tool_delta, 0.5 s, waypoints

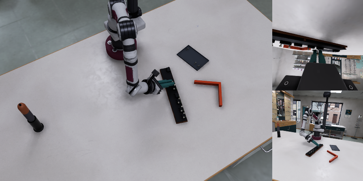R 158 1143 719, 75 50 44, -51 1 86, 6. Camera 1184, -1 86 51, 100 1 0

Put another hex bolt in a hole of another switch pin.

R502500501500500500499
